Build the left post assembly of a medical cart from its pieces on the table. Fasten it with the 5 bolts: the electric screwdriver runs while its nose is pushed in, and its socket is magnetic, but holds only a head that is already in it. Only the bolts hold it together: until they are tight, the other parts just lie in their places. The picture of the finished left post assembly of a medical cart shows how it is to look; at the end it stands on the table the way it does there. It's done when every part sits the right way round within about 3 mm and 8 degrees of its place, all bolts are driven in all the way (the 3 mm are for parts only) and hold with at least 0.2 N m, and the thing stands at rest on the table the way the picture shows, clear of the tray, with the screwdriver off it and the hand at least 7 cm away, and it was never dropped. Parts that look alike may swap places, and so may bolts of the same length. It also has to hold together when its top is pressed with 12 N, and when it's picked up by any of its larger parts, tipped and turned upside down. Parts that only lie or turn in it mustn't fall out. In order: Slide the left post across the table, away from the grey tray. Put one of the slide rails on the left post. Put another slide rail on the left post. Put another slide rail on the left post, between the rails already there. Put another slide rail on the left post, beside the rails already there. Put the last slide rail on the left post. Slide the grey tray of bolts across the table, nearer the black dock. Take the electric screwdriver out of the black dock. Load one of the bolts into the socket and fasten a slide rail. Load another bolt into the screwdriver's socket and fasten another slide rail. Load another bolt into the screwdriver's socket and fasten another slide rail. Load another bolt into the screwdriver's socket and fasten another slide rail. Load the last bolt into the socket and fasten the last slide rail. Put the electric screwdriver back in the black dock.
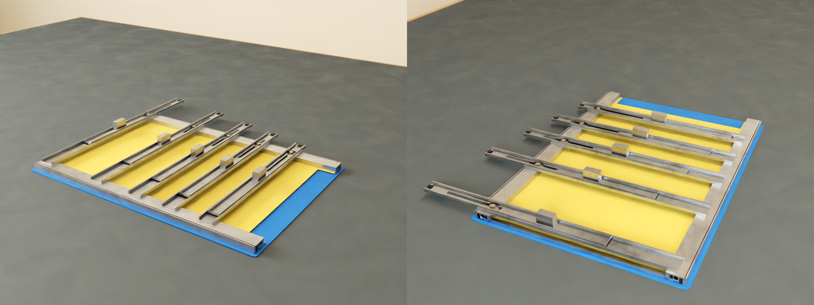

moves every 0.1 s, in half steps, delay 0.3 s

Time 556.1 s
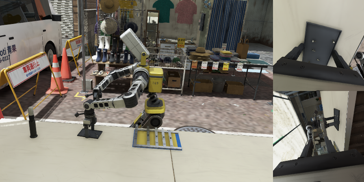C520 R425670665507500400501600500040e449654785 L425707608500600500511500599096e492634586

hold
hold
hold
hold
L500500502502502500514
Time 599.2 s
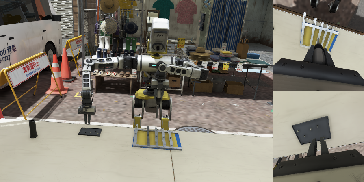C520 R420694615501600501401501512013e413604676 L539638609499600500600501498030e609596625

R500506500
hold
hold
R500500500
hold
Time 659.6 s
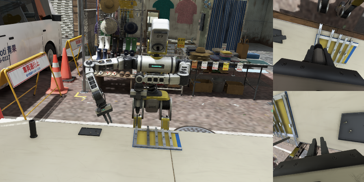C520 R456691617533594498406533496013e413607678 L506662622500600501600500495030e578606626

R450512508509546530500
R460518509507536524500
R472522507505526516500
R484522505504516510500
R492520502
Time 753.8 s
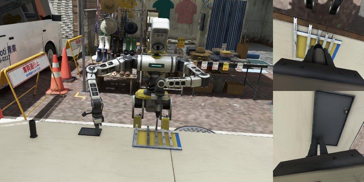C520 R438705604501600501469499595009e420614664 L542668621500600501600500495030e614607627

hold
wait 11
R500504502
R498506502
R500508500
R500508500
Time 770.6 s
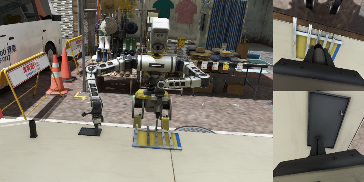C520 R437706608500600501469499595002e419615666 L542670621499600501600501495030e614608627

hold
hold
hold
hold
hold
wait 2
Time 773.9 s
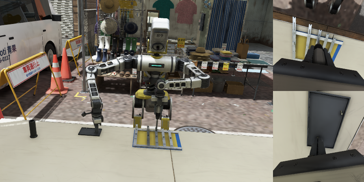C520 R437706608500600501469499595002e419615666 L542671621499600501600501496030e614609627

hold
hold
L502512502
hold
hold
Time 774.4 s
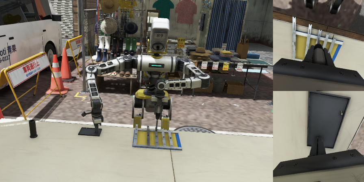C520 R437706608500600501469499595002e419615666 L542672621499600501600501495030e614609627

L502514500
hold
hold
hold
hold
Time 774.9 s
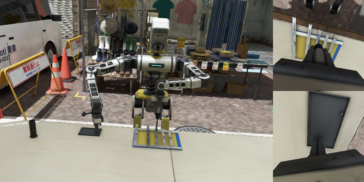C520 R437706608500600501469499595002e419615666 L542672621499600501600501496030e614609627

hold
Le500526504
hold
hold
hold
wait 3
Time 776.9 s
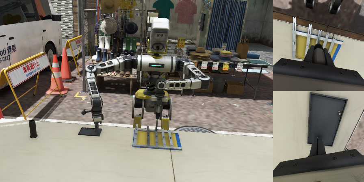C520 R438701608502600501465500594002e417613668 L542671621499600501600501495030e614611627

R556488502489442474500 L482414497
R558490504487440472500 L478408493
R560492504483440471500 L470412491
R562490502479440471500 L461424485
R562488500475440471500 L447444480
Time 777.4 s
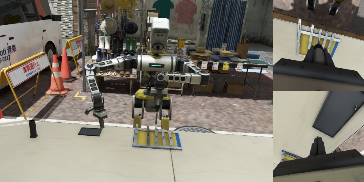C520 R452695608525597498427521565002e416612671 L538649620500600501600500495030e610600625

R560488500471442473500 L431466474
R558490502469444473500 L423484473
R558490502467446473500 L423496473
R560490502463448473500 L437500478
R562486502461450473500 L457502484
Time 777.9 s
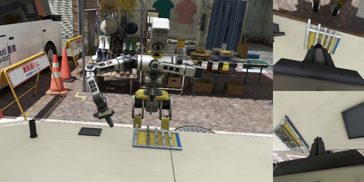C520 R467692608549587497414549516002e416616672 L525636615500600502600500495030e593592624

R562486504457452472500 L476502489
R560486502453454472500 L490500496
R560486502451456472500e510524494
R560486502451460472500
R560486502449462472500
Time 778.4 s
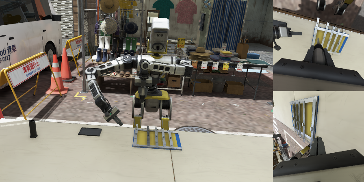C520 R484689609571570496436564457002e418622671 L512636610500600501600500495030e582592625

R558486504447464472500
R554490504445468472500 L500502500
R552494502443472472500 L500504500
R546500502445476474500 L500510500
R540506503451482478500 L498514500
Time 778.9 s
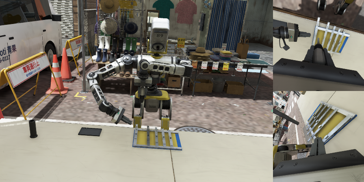C520 R500685610588547497474544414002e423631670 L512636610500600501600501495030e582592625

R530508503463488483500 L498514500
R522506501474492489500 L500510500
R512502500484494493500 L502506500
R504502500
hold
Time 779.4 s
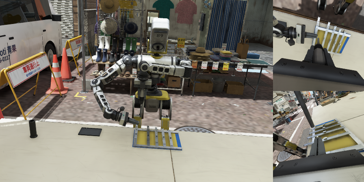C520 R510686610597526498496505400002e430642671 L512640610500600501600500495030e582594625

hold
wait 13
L498500500
L498502500
L500508500
L500512500
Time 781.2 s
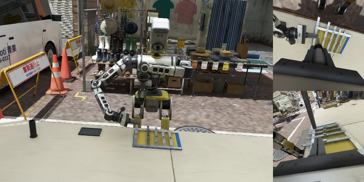C520 R511686610597524498498501400002e430643671 L512640610500600501600500495030e582594625

L500516500
L500516502
L500516502
L500512500
L500510500
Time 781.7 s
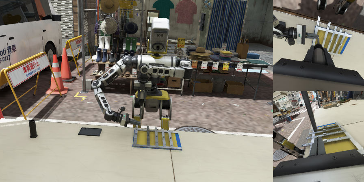C520 R511686610597524498498501400002e430643671 L512644610500600501600501495030e582596625

R500498500
L500502500
hold
hold
hold
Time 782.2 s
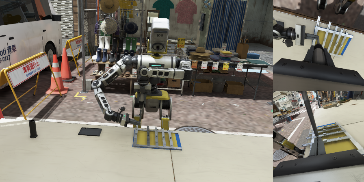C520 R511686610597524498498501400002e430643671 L512647610500600501600500495030e582597625

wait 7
L500500500
L500502500
L500504500
L500504502
L500504502
L500504500
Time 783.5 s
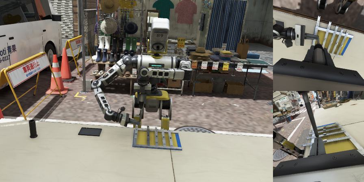C520 R511686610597524498498501400002e430643671 L512648610500600501600501495030e582598625

L500506500
R500498500500500500500 L500498500
R500498500
hold
hold
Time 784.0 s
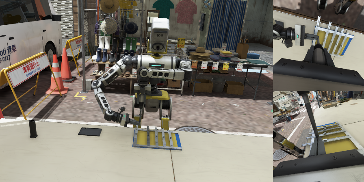C520 R511686610597524498498501400002e430643671 L511648610500600501600500495030e582598625

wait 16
L500500500500496500500
L502500500500480500500
L502500500500466500500
L502500500500462500500
L502500502500462498500
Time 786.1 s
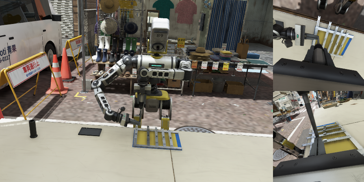C520 R511686610597524498498501400002e430643671 L511648610499600501600501498030e582598625

L500500502500462498500
L498500500500460498500
L498500498500460500500
L500498498500462500500
L502498498500462500500
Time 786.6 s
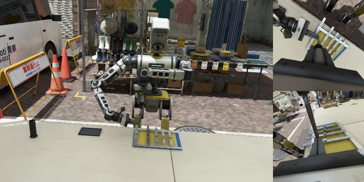C520 R511686610597524499498501400002e430643671 L512648610499600501594500534030e582598625

L504498500500462500500
L504498502500462498500
L502498502500460498500
L498498502500460498500
L498498500500462498500
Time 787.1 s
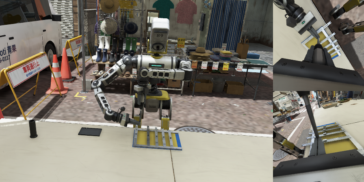C520 R511686610597524498498501400002e430643671 L512648610498600501575501566030e583598625

L498498500500462498500
L498498500500462500500
L500498500500462500500
L502498500500462500500
L502498500500460500500
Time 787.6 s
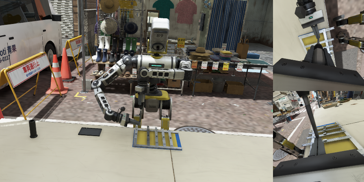C520 R511686610597524498498501400002e430643671 L511649610499600500543500590030e582598625

L502498500500466498500
L500498500500482498500
hold
hold
L502498500500500500500
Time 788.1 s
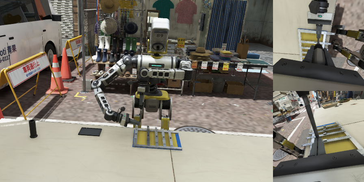C520 R511686610597524498498501400001e430643671 L511649610499600500515500599030e583597625

hold
L500498500
L500498500500500498500
hold
hold
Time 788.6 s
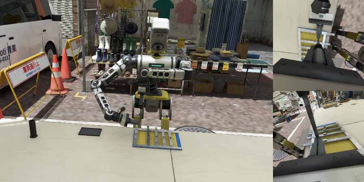C520 R511686610597524498498501400002e430643671 L512649610499600500514500599030e583597625

hold
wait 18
R500500500500500500515
R500500500500500500507
hold
hold
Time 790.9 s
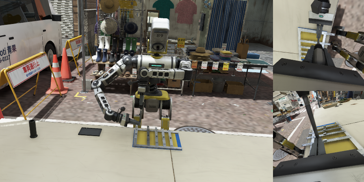C520 R511686610597524498498501400016e430643671 L512649610499600500513500599030e583597625

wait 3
L500494502
L500492502
L500488500
L500484500
L500480500
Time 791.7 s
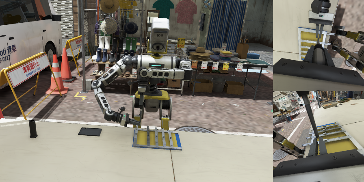C520 R511686610597524498498501400007e430643671 L511648610499600500514500599030e582597625

L502480500
L502482500
L500486500
L500490500
hold
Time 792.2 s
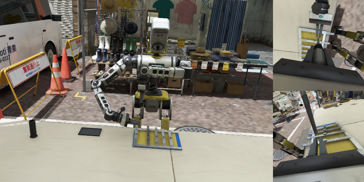C520 R511686610597524498498501400007e430643671 L512644610499600500514500599030e582595625

hold
hold
hold
hold
hold
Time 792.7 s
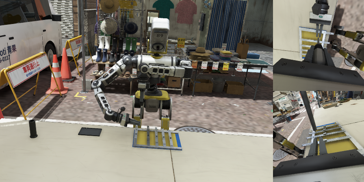C520 R511686610597524498498501400007e430643671 L512642610499600500514500599030e582594625

hold
hold
hold
hold
hold
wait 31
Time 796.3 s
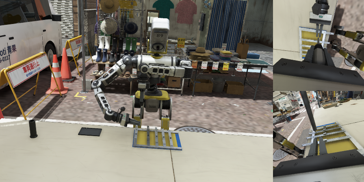C520 R511686610597524498498501400007e430643671 L512642610499600500514500599030e582594625

hold
hold
hold
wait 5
R494500500 L504498500500504500500
R484498499 L510500502500510500500
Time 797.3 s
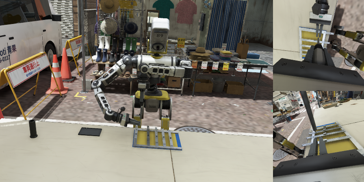C520 R511686610597524498498501400007e430643671 L512642610499600500514500599030e582594625

R470496499502500502500 L522500505500520500500
R452494498506502506500 L536500509500532500500
R436494502510506510500 L550498514500544500500
R424498509515508517500 L563498516500556500500
R419502515523510523500 L569500518500564500500
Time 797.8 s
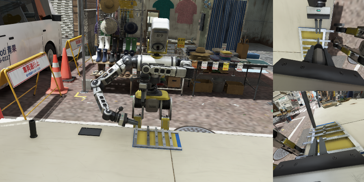C520 R503685610596527498497504400007e428641672 L518643612499600500533500595030e587595624

R419506515531512529500 L571506518502566500500
R421508517533516533510 L569512516502566498500
R421510521533518535500 L568522514500566498500
R421510521531520535500 L562530514500566498500
R421508519529522535500 L558538512500566500500
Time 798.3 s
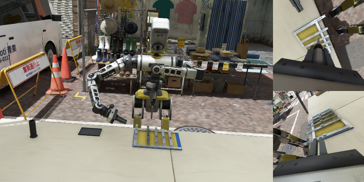C520 R483686613587549497484523404018e418628678 L535644616499600501577500564030e606597625

R421508519529524535500 L552542510502562500500
R419510519527526535500 L546546510502554498500
R417510519525526535500 L536544509500542498500
R415510519523528535500 L524536509500530500500
R415508519521530535500 L514526506500518500500
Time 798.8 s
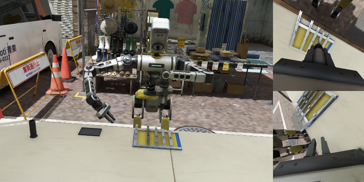C520 R459689620563578497450538422017e412616684 L551656620500600501600500507030e621603629

R415508521519532535500 L506518504500508500500
R415508523517534535500 L500510500
R417506523515534535500
R419506521511534536500
R419506519509534536500
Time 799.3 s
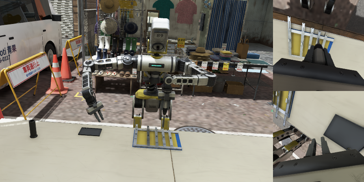C520 R438691625537593499422530445017e410609690 L553662621500600501600500495030e625607631

R427508517507532532500
R439514516505528526500 L500498500
R456520512505522520500
R470522509504514514500
R484520505
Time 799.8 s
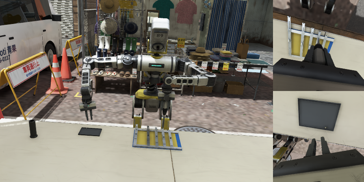C520 R418693630507600500404507474017e409606694 L553662621500600501600500495030e625607630

R494516502500502502500
R500510500
hold
hold
R500500500
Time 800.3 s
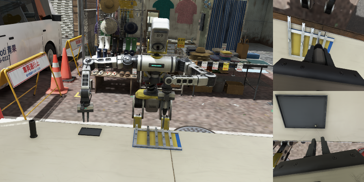C520 R414698631501600501402501480017e410607693 L553662621500600501600500495030e625607630

hold
hold
hold
hold
hold
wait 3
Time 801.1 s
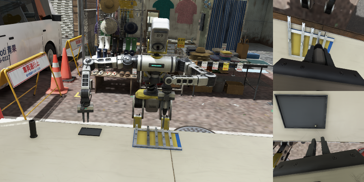C520 R414698631500600501402501480017e410607693 L553662621500600501600500495030e625607630

hold
hold
hold
hold
hold
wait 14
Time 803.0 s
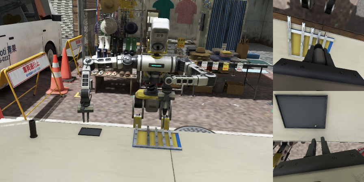C520 R414698631500600501402501480017e410607693 L553662621500600501600500495030e625607630

hold
hold
hold
hold
hold
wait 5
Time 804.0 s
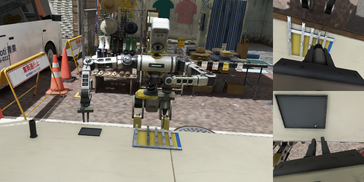C520 R414698631500600501402501480017e410607693 L553662621500600501600500495030e625607630

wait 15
R500502496500502500500 L500500500
R500504492500504500500 L500504498
R503504482500508500500 L500510498
R505506476500512500500 L500512500
R505508470500514500500 L500514498
R503512466500516502500 L502516496
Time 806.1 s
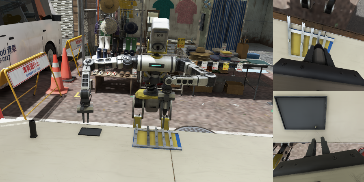C520 R414699629501600501401501483017e410609691 L553664620500600501600500495030e625608631

R503514468500514502500e509516470 L502514498
R505514474500512500500 L502508500
R503514482500508500500 L500504500
R502514492500504500500
R500510496
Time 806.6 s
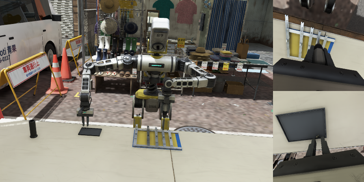C520 R415702620500600501400500497017e412614684 L554668620500600501600500496030e625609631

R498506500
hold
hold
hold
hold
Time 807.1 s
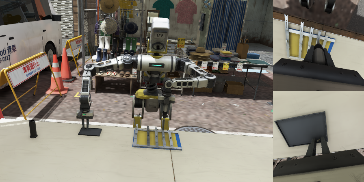C520 R415704620500600501400500498017e413615682 L554668620500600501600500495030e625609631

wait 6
R500500498
R500502496
R502504496
R502506498
R500506500
R500506500
R500506500
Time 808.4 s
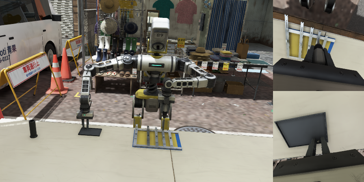C520 R416705619500600501400500498017e413616682 L554668620500600501600500495030e625609631

R500506500
R500506500
R500506500
hold
R500500500
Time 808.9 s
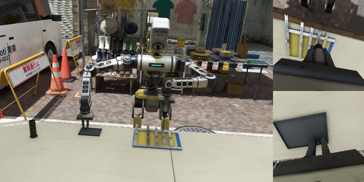C520 R416706619500600501400500498017e413617681 L554668620500600501600500495030e625609631

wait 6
R500500500500500500497
R500500500500502500496
R498500500500502500508
R498500500500500500497
hold
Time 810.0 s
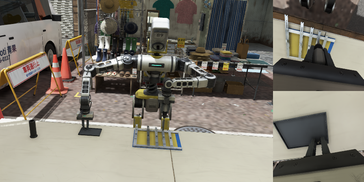C520 R416706619500600501400500498013e413617681 L554668620500600501600500495030e625609631

R502500500500500500497
hold
R500500500
hold
hold
